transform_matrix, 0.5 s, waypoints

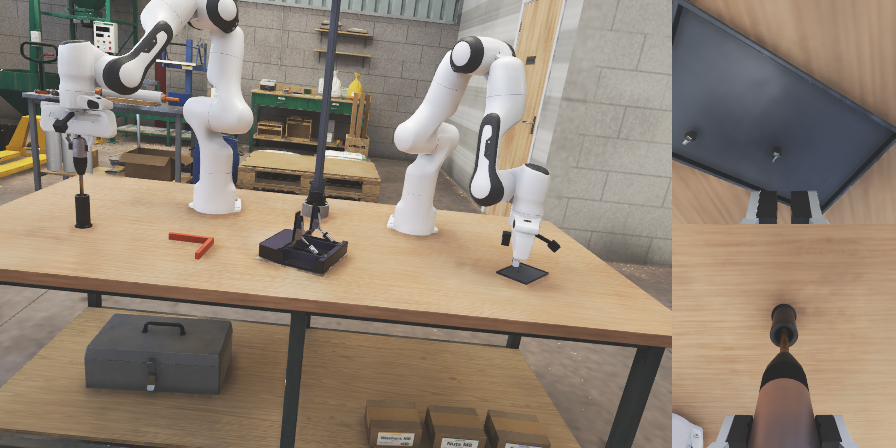R 372 -677 241, 0 0 -100, -1 -100 0, 37. L 400 618 40, 0 0 -100, 96 -27 0, 8. Camera 1781 45 527, -95 2 -30, -1 99 10
right matrix: 1.000 -0.013 0.004 0.372 -0.013 -1.000 -0.002 -0.677 0.004 0.002 -1.000 0.241; gripper: 0.037
left matrix: 0.272 0.962 0.002 0.400 0.962 -0.272 0.000 0.618 0.001 0.002 -1.000 0.040; gripper: 0.008

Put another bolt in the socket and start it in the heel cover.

right matrix: 1.000 -0.014 0.003 0.371 -0.014 -1.000 -0.001 -0.677 0.003 0.001 -1.000 0.284; gripper: 0.027
left matrix: 0.272 0.962 0.001 0.400 0.962 -0.272 0.001 0.617 0.001 0.001 -1.000 0.040
